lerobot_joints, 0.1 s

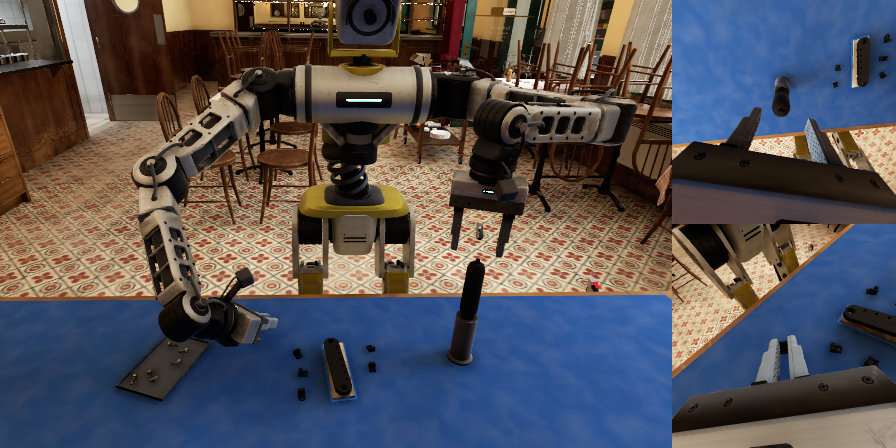R joints 58 40 -88 62 -57 93 -127, 358 -198 49, -64 51 -57, 62 79 0, 12. L joints 88 46 -84 112 91 -95 -135, 409 172 246, 0 0 -100, -34 -94 0, 62. Torso joints 440. Base. Camera 1024 -98 588, -90 4 -44, 4 100 2
{"right_j1.pos": 57.8, "right_j2.pos": 39.6, "right_j3.pos": -87.5, "right_j4.pos": 62.2, "right_j5.pos": -57.0, "right_j6.pos": 93.4, "right_j7.pos": -127.1, "right_grip.pos": 11, "left_j1.pos": 88.2, "left_j2.pos": 46.4, "left_j3.pos": -83.8, "left_j4.pos": 111.6, "left_j5.pos": 90.5, "left_j6.pos": -95.0, "left_j7.pos": -134.7, "left_grip.pos": 56, "t1.pos": 440.0, "forward.pos": 0.0, "left.pos": 0.0, "turn_left.pos": 0.0}

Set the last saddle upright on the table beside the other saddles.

{"right_j1.pos": 55.6, "right_j2.pos": 34.9, "right_j3.pos": -86.9, "right_j4.pos": 60.9, "right_j5.pos": -55.9, "right_j6.pos": 90.5, "right_j7.pos": -124.4, "right_grip.pos": 8, "left_j1.pos": 88.2, "left_j2.pos": 46.4, "left_j3.pos": -83.8, "left_j4.pos": 111.6, "left_j5.pos": 90.5, "left_j6.pos": -95.0, "left_j7.pos": -134.7, "left_grip.pos": 56, "t1.pos": 440.0, "forward.pos": -0.1, "left.pos": 0.0, "turn_left.pos": 0.0}
